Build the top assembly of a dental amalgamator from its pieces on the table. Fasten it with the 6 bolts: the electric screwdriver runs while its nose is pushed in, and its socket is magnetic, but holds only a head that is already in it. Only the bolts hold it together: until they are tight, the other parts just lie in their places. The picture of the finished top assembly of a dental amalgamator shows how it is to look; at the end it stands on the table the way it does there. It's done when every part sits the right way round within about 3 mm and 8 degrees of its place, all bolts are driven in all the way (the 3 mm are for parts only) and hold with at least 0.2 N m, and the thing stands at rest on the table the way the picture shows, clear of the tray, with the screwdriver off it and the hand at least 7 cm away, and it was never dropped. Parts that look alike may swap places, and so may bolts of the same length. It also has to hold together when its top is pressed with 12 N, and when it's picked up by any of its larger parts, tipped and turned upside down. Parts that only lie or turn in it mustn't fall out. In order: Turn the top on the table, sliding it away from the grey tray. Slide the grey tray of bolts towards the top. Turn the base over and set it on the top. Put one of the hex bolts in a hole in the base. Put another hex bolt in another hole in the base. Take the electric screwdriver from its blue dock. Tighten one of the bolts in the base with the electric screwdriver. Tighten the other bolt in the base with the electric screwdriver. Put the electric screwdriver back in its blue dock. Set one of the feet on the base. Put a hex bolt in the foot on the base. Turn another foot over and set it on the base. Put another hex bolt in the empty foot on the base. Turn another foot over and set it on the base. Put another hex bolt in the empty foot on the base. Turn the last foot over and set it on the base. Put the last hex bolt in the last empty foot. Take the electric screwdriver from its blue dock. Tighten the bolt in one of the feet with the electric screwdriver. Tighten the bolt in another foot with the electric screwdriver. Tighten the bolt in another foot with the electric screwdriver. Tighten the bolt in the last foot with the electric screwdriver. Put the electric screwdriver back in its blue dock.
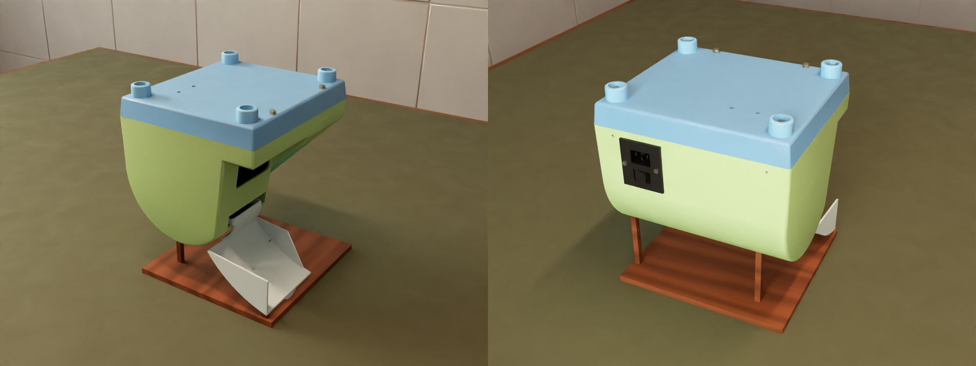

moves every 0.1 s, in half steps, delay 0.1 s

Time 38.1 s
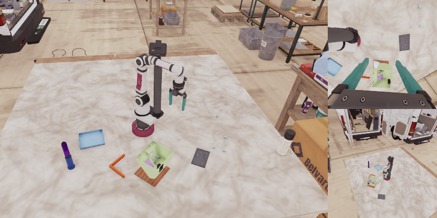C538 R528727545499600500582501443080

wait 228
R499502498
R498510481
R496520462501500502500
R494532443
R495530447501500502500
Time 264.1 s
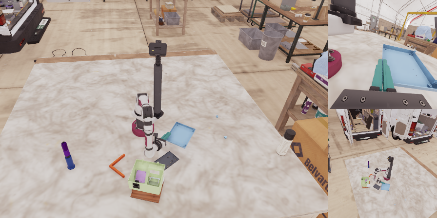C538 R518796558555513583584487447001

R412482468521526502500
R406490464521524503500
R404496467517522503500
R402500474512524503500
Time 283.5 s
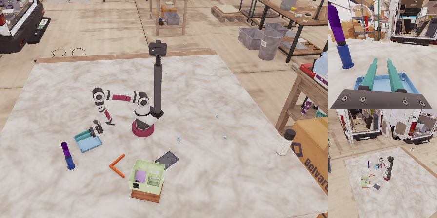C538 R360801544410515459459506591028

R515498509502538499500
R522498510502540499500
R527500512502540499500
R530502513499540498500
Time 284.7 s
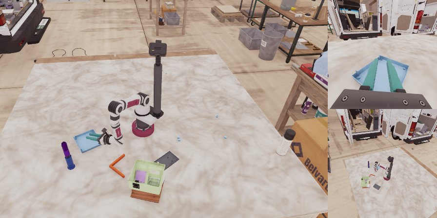C538 R380801552410520538540507591025

R541500512496538495500
R541500512496538495500
R539502508496536495500
R536504507497532493500
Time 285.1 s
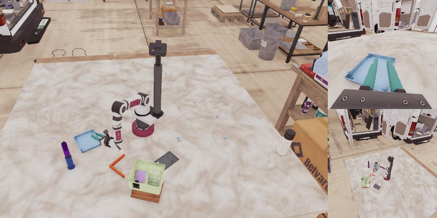C538 R389801555424524561564508576025

R533508505497528493500
R525512502497522493500
R518516501497516495500
R511518499498510496500
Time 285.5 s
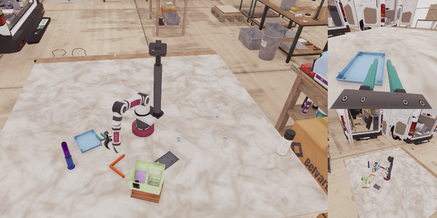C538 R396802556439528574578507562025

R506514499499506498500
hold
hold
hold
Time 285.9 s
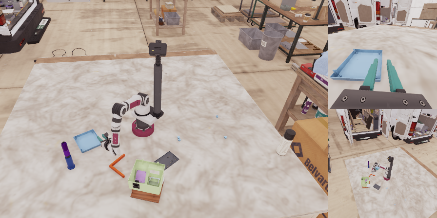C538 R398805556444530577582506557025

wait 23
R496504502
R493514508
R489522514
R488528517
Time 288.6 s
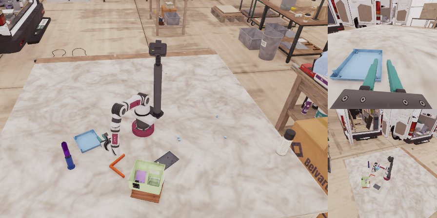C538 R397806557444530577582506557025

R488532517
R491532513
R495528509
R497520503
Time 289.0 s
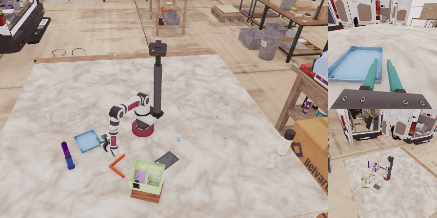C538 R395813560444530577582506557025

R498514501
hold
hold
R500500500500500500474
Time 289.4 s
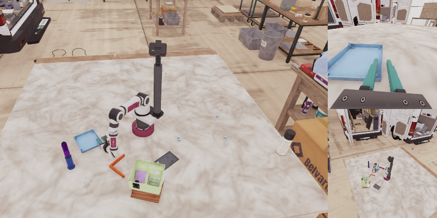C538 R394816561444530577582506557025

hold
hold
hold
hold
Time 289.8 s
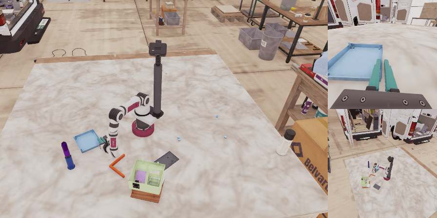C538 R394816561444530577582506557003

R500500500
hold
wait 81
R500488500
R500470500499502498500
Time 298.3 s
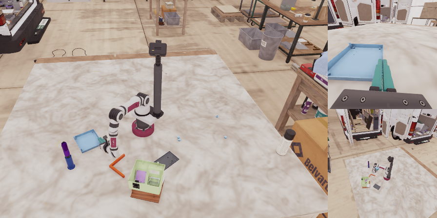C538 R394816560443530577582506558002

R499456503492504502500
R498446505483508506500
R492440502476512509500
R487438495470512512500
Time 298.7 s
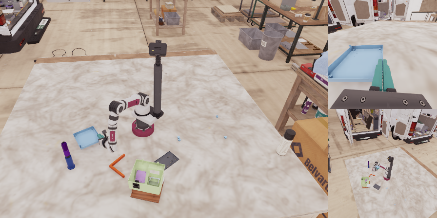C538 R394806561446536576584513553001

R482440490466510513500
R479442483466510513500
R475442479466508513500
R471440476467506515500
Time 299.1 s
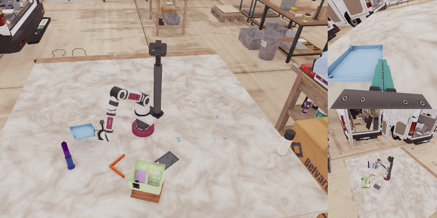C538 R390793558448551569585532541001

R471440469468504517500
R468440460468502517500
R468440453466500518500
R466440450466498518500
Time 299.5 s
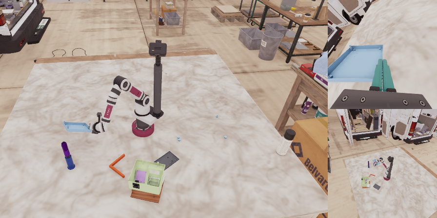C538 R383780550443560556582551528001

R466436445466496518500
R466430441468496517500
R469424437468496517500
R471420436467494519500
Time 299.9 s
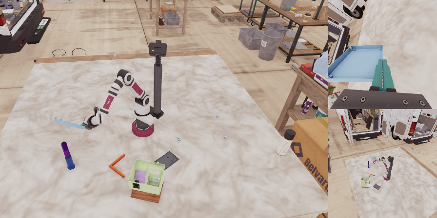C538 R376765538435565539574565515001

R473416437467494519500
R478410438467494519500
R482406436467492519500
R483406439469492519500
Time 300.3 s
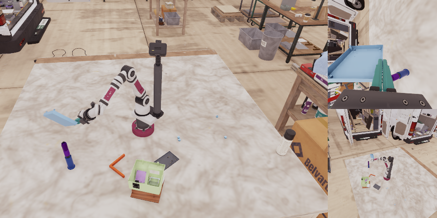C538 R371747524425563520564577500001

R489404443468492517500
R494402448468492517500
R495398452469492519500
R497398455471492518500
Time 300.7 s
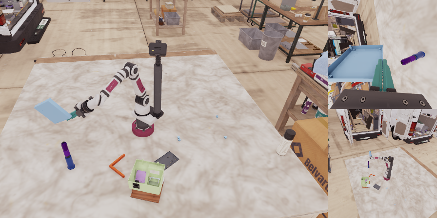C538 R369726512417556501555582484001

R502396457470490516500
R508394459470490516500
R510394465471492518500
R509394472471492518500
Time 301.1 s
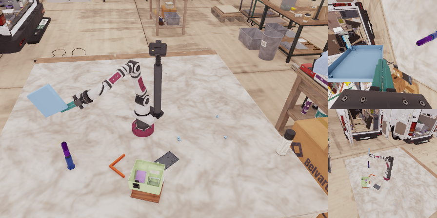C538 R370703503412544485547583469001

R513392476472490515500
R519390478472490515500
R525388482473490517500
R526388486473490517500
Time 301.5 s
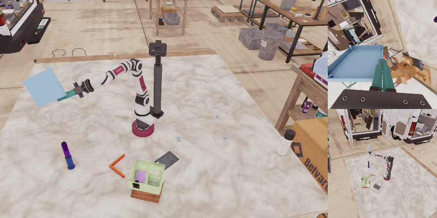C538 R373680498409530471540580455001

R531392490472488515500
R533394496472488515500
R537394503474490514500
R538394507474488514500
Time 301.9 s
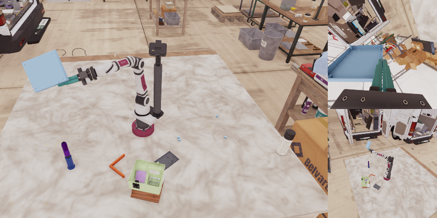C538 R380656496409513460536573442001

R542396509474488514500
R544398510474488514500
R548398513474488514500
R550400517475488513500
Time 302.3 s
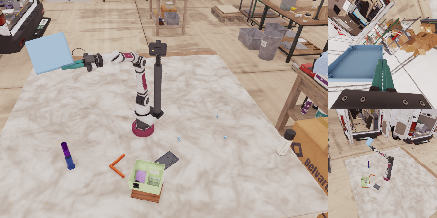C538 R390634499413496451535564432001

R552398522475486513500
R552400527473486513500
R556404531473486513500
R558408535475486512500
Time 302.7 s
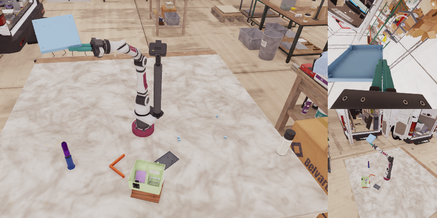C538 R401613503419479446537554424001

R560410539475484512500
R559412541473484513500
R561414547473484513500
R565420550475482512500
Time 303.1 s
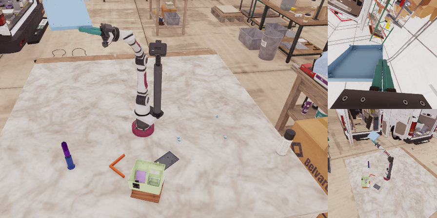C538 R414593512427462443542541419001

R564424552474480510500
R564426552474478510500
R567428555474476510500
R570434556473472508500
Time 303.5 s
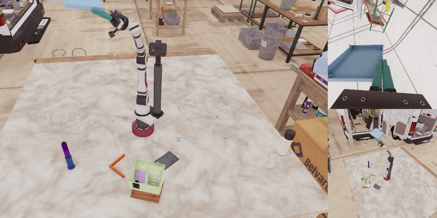C538 R428577524439446442552529419001

R570442552475470507500
R570446547477468506500
R566454538480468505500
R563460531484466503500
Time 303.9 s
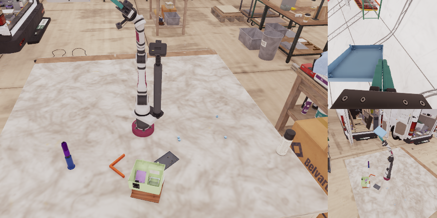C538 R443565535454434441568517429001

R564468524486464502500
R565476516488464503500
R566482509490462502500
R565486503492462502500
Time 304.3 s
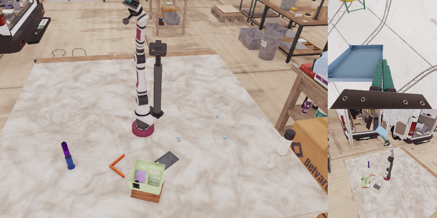C538 R456559540470428438584511447001

R567492498496462502500
R570496494499462503500
R572498498499460503500
R572498502497460503500
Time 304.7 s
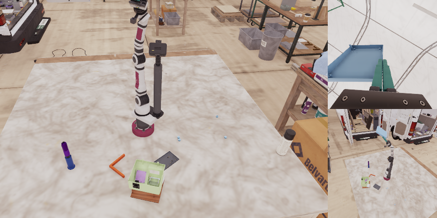C538 R470557539489426434596510472001

R570500508497462503500
R571502511499462503500
R572504518499460503500
R570502523499460503500
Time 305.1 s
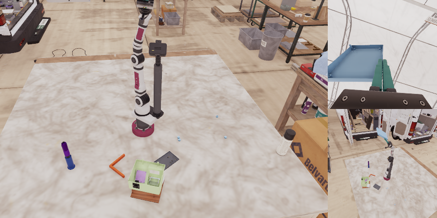C538 R484557542508425434599511500001

R568500528499462503500
R566500534497462503500
R564500539497462503500
R559500543497460503500
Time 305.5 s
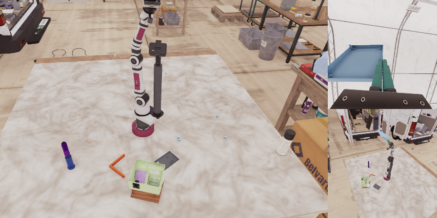C538 R498557548527424440595512528001

R557500548497460503500
R555498552499462503500
R553500557499462503500
R552504560497460503500
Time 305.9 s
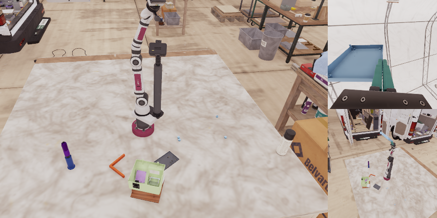C538 R509556559543424451583512554001

R555506567495462504500
R563510575494464507500
R549510559495474509500
R523506527496488506500
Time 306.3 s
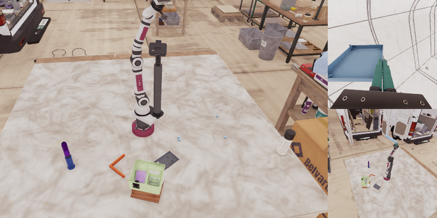C538 R521558573557425466566516573001

hold
hold
hold
R501500502
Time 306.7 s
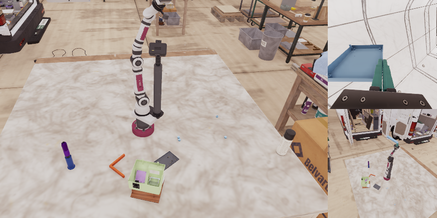C538 R522558574559426468564518575001

R501500502
hold
R513504514498496501500
R544514544494488507500
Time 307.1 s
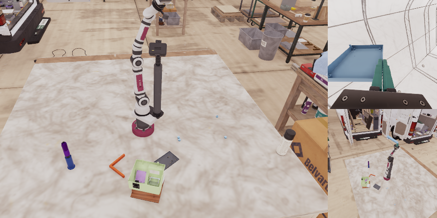C538 R522558575559426468563518575001

R571524569493482514500
R579530576492484517500
R581534575488490517500
R579538572486494517500
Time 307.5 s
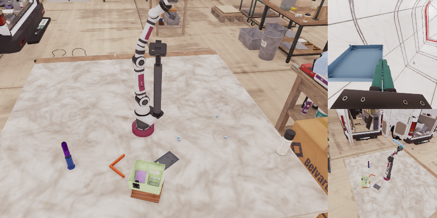C538 R537563589569431479553528580001

R580542569486498517500
R581544566486502517500
R580548560484504518500
R580554554484508518500
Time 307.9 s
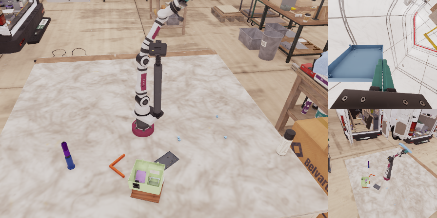C538 R554573603577438485548543577001

R579560547484510518500
R580564545482510519500
R580568540482510519500
R577572537482510519500
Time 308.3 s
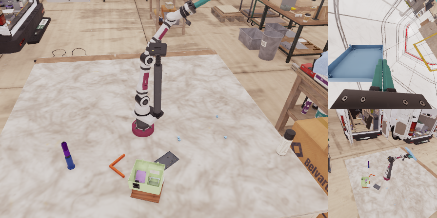C538 R572586613584448487547558567001

R575576538482510519500
R571578535481510520500
R569580535480512518500
R569582535480512518500
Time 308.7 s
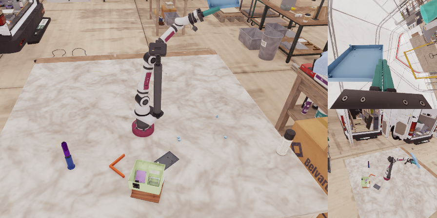C538 R588602621590458486542573554001

R568586533481510520500
R562588529481510520500
R558590526480510518500
R557592522478510519500
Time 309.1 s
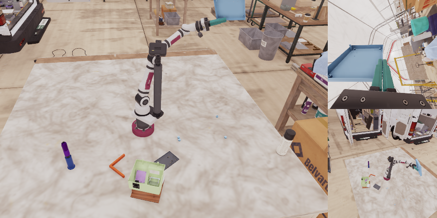C538 R602621628593468484536585539001

R553594520478510519500
R550596517478510519500
R547600516478510519500
R543600513475510518500
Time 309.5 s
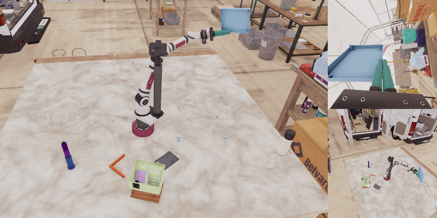C538 R613642632596478482526594521001

R541600512475510518500
R538600511476510520500
R535604508476508520500
R530608508475508518500
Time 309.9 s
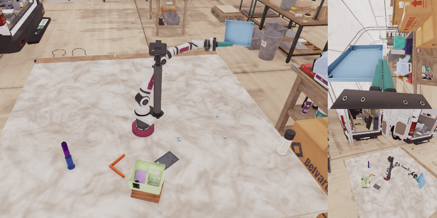C538 R622664635597487478513599502001

R525608506473508519500
R522608505473508519500
R520608500473508519500
R515608495473506519500
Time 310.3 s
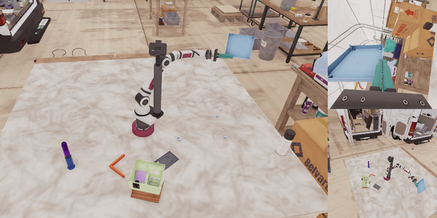C538 R627687636596495474500598482001

R512606492473506519500
R508604488473506519500
R507606486474506521500
R505606482473506519500
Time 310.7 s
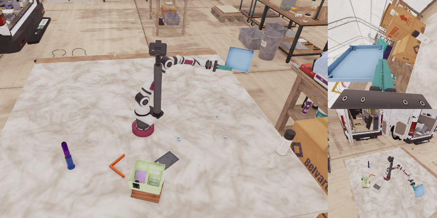C538 R629710634595503470485591462001

R502606479473504519500
R499606474472504520500
R496606471472504521500
R493606470472504521500
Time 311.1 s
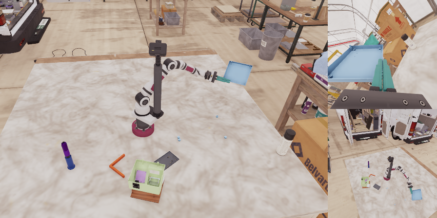C538 R629734629593510466471578445001

R491606467474504521500
R490602463474504521500
R485600458474504521500
R483600453476506520500
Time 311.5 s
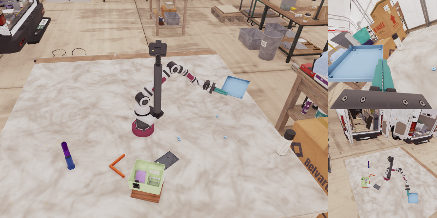C538 R627756621590517461459560431001

R484600450476506520500
R485598448477506522500
R483598448480506523500
R479596450481504522500
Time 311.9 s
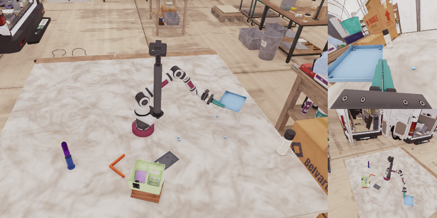C538 R624778610586522454448540424001

R476592454481504520500
R475588461484504518500
R476580467489504514500
R482566475492504510500
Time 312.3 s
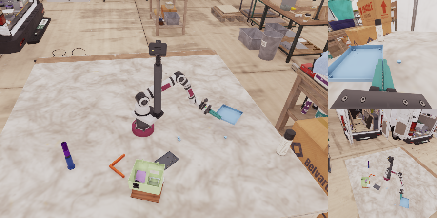C538 R619798601581528448442522422001

R487550482493504510500
R491532489
R493518494499500503500
R497508499
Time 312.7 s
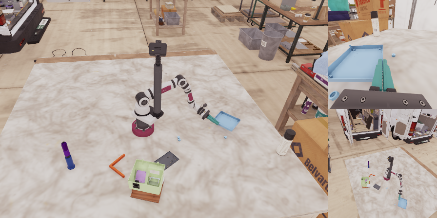C538 R616807597578530445439515422001

R500502500
hold
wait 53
R500502500
R498512496
